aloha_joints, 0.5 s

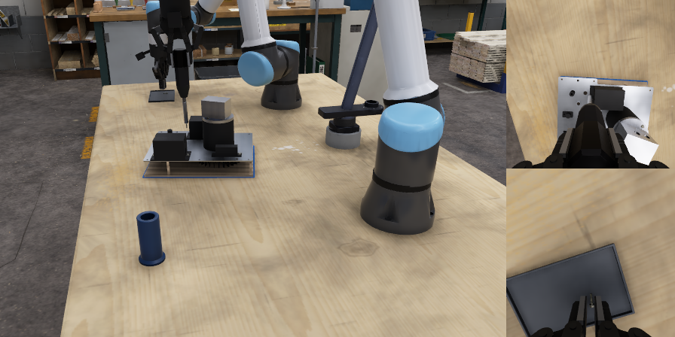R joints -46 12 125 138 90 -22, 472 -652 50, 0 0 -100, -40 -91 0, 8. L joints 37 16 84 97 88 -63, 451 -47 262, -4 0 -100, -98 17 4, 34. Camera 562 1199 510, -22 -88 -41, -97 24 0
[0.640, 0.276, 1.464, 1.699, 1.543, -1.107, 0.40, -0.803, 0.212, 2.189, 2.411, 1.567, -0.387, 0.09]

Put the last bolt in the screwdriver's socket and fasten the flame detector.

[0.640, 0.275, 1.462, 1.697, 1.542, -1.107, 0.28, -0.805, 0.213, 2.188, 2.410, 1.565, -0.482, 0.11]
